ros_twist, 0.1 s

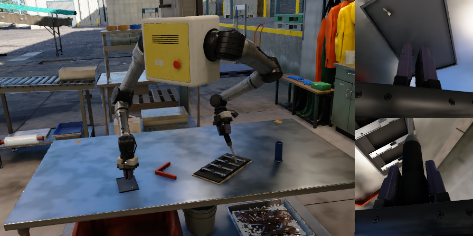R 280 -28 197, -26 -43 -87, 4 -90 43, 34. L -175 233 42, -5 -2 -100, -44 90 0, 10. Base. Camera -1060 -1007 819, 68 67 -31, 69 -72 -5

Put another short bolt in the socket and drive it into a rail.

right_twist: {linear: {x: 0.000, y: 0.000, z: 0.000}, angular: {x: 0.00, y: 0.00, z: 0.00}}
right_gripper: {position: 0.000}
left_twist: {linear: {x: -0.002, y: 0.000, z: -0.008}, angular: {x: 0.00, y: 0.00, z: -0.04}}
left_gripper: {position: 0.010}
cmd_vel: {linear: {x: 0.000, y: 0.000}, angular: {z: 0.00}}
